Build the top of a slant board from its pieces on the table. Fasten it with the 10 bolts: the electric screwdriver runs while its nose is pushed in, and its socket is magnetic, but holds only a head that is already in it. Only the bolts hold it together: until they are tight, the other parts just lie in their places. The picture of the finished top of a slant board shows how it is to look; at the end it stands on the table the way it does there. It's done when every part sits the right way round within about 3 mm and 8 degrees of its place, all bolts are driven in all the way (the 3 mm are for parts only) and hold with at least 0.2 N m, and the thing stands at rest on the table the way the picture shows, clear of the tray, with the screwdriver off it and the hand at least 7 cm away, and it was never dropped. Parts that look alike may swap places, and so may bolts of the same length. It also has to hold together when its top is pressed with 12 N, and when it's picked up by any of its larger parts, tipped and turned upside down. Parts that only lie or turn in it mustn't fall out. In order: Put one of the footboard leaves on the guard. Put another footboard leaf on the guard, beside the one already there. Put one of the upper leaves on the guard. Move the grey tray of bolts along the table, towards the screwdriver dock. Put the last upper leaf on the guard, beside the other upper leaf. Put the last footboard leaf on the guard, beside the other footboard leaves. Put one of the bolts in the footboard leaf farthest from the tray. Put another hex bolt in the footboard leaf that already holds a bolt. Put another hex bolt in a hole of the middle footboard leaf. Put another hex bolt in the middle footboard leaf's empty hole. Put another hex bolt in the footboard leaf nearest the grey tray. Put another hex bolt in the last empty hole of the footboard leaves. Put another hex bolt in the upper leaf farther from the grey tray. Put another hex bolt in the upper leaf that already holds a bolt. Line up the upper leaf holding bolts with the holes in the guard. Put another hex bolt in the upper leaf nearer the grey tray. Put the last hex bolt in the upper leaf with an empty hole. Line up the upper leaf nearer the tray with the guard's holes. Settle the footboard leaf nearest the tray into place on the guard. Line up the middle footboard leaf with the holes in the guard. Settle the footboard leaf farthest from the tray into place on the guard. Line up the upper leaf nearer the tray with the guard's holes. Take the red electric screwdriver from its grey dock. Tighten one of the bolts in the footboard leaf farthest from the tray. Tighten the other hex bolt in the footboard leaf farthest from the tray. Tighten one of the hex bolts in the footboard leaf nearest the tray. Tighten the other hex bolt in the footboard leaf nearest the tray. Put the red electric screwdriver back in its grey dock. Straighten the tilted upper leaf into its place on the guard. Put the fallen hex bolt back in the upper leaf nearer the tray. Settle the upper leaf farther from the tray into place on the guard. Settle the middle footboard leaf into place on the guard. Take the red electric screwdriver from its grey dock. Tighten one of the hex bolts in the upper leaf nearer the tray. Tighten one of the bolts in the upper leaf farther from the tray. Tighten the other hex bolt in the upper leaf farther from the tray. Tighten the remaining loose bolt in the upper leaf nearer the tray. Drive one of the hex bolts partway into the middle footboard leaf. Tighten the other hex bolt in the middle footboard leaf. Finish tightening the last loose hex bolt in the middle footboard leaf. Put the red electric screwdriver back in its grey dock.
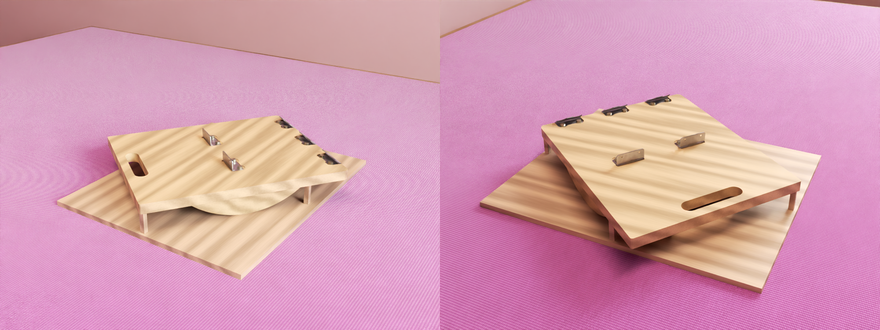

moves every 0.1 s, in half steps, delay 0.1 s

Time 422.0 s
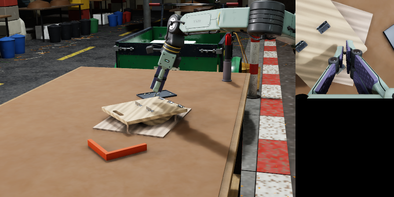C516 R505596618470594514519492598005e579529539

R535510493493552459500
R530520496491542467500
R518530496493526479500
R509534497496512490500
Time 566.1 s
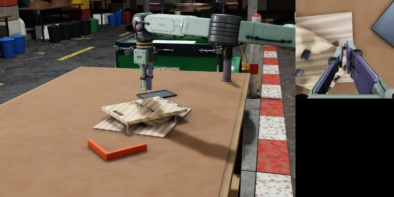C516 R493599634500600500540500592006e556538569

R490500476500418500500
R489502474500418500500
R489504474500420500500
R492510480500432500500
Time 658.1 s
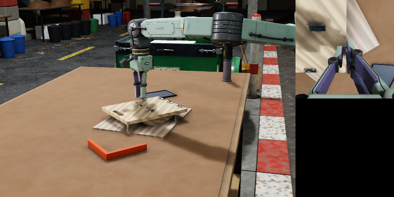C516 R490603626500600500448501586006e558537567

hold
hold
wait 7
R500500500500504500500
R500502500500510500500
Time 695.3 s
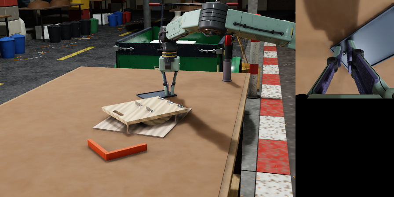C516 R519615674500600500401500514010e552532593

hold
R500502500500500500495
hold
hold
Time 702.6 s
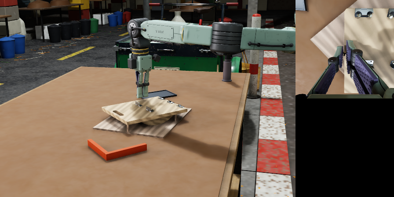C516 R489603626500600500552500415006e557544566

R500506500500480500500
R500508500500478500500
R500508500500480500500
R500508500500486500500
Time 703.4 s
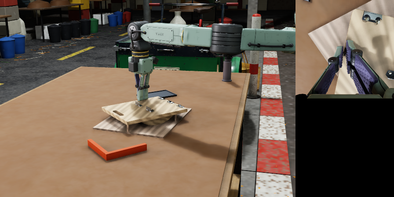C516 R489606626500600500567500426006e557545566

R500500500
hold
hold
hold
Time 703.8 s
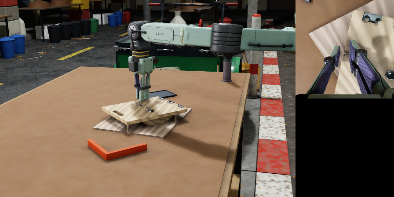C516 R489605626500600500568500426019e557544566

R500496500
R501484499500498500500
R501476499500486500500
R500482500500462500500
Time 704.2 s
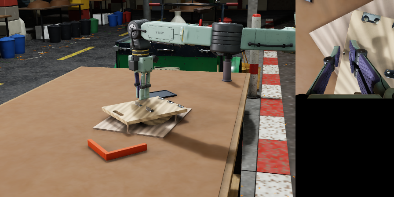C516 R489604626500600500569500428020e557544566

R497494503500438500500
R496502504500424500500
R496500504500416500500
R496498501500412500500
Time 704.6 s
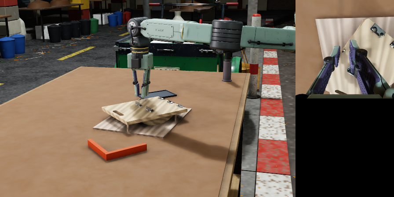C516 R489602626500600500594500466019e557542566

R494498500500412500500e497500506
R494500500500414500500
R496500499500414500500
R494500497500412500500
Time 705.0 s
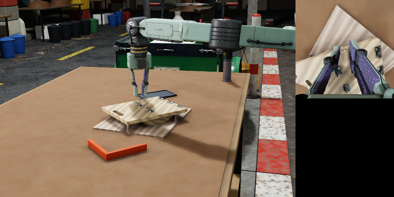C516 R488602626500600500596500529019e557542568

R494500497500412500500
R496500496500412500500
R499498496500410500500
R499500496500412500500
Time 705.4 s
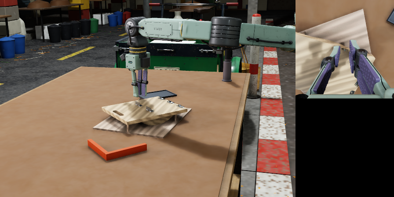C516 R487602626500600500559500581019e557540568

R499500496500414500500
R499500496500414500500
R500498494500412500500
R500500494500412500500
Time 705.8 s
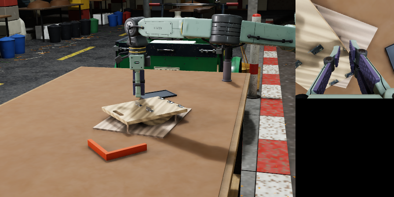C516 R487602625500600500499500600019e557538568

R501502496497420508500
R504508499487444530500
R508510500477466548500
R510510504471486556500e516452493
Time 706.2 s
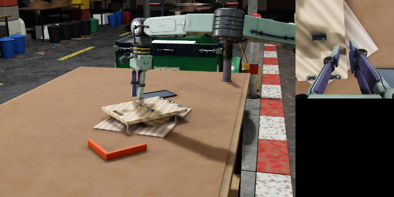C516 R487603624487599492451501587019e559534566

R510508504467496558500
R508510506464500558500e494488523
R507508507464500558500e484510532
R504508507465500559500
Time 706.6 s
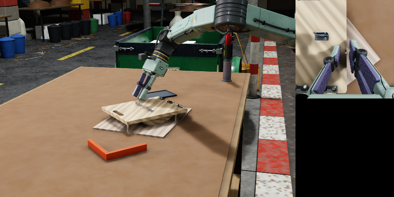C516 R489605625449580468448501586020e560527567

R506504506465500559500
R507506504467500555500
R507506504471500548500
R506506503477498536500
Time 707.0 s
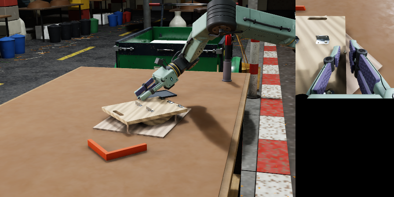C516 R490606626423543454449500586020e555529579

R503504500484498524500e487510549
R500500500491500511500
hold
hold
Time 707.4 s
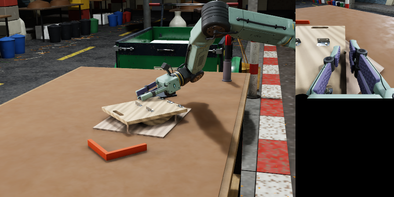C516 R491606627417526450449500586019e552532588

hold
hold
hold
hold
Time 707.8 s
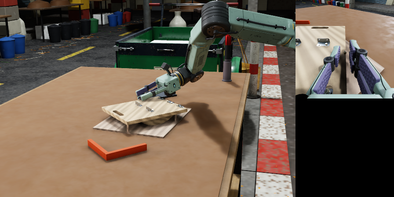C516 R491606626417526450449500586020e552532588

hold
hold
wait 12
R500502500
hold
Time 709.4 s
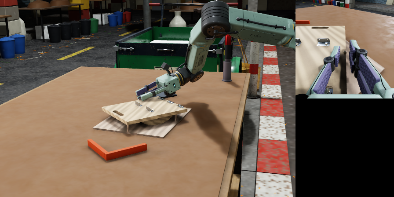C516 R491606626417526450449500586019e552532588

hold
hold
hold
hold
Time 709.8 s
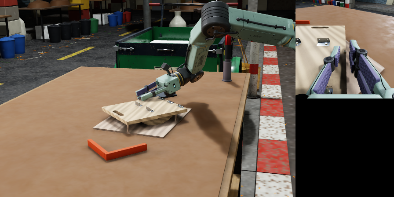C516 R491607626417526450449500586019e552532588

hold
hold
hold
hold
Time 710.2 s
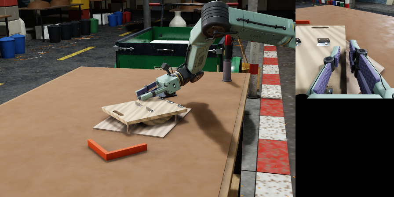C516 R491607626417526450449500586019e552532588

hold
hold
hold
hold
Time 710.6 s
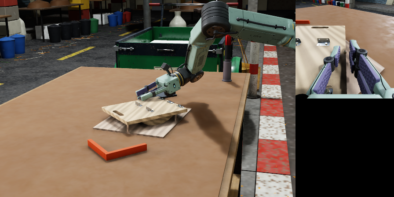C516 R491607626417526450449500586019e552532588

hold
hold
hold
hold
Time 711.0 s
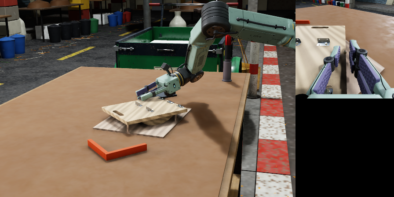C516 R491607626417526450449500586019e552532588

hold
hold
hold
hold
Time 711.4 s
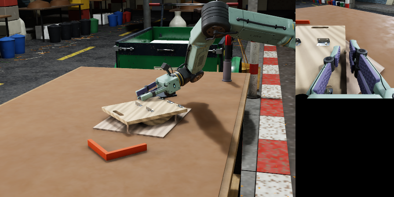C516 R491607626417526450449500586019e552532588

hold
hold
R497500500
hold
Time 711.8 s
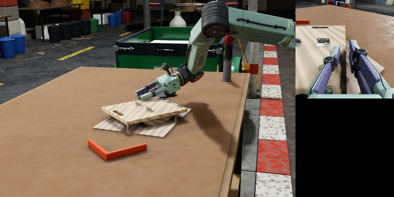C516 R491607626417526450449500586019e552532588

R499498501
hold
hold
hold
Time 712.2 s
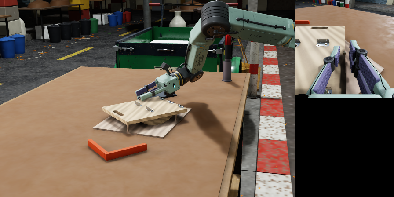C516 R491606627417526450449500586019e552532589

hold
hold
hold
hold
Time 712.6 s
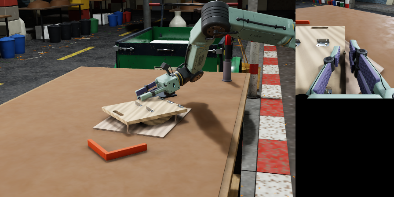C516 R491606627417526450449500586020e552532589

hold
hold
hold
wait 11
R499500501500500500481
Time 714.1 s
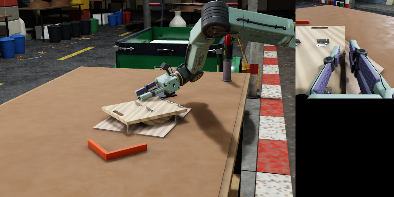C516 R491606627417526450449500586020e552532589

hold
hold
hold
hold
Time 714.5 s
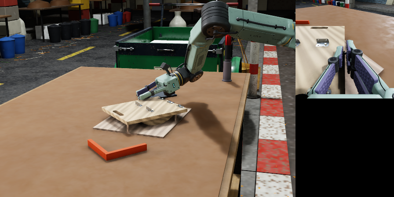C516 R490606627417526450449500586006e552532589

hold
hold
hold
hold
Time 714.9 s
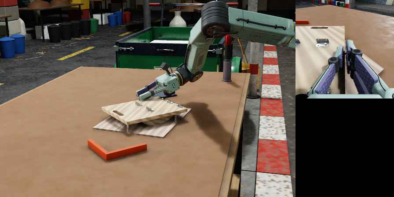C516 R490606627417526450449500586006e552532589

hold
hold
hold
hold
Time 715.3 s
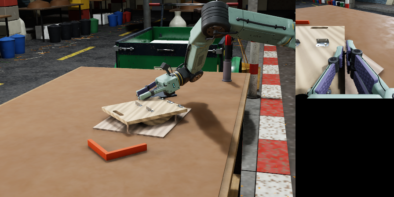C516 R490606627417526450449500586006e552532589

hold
hold
hold
hold
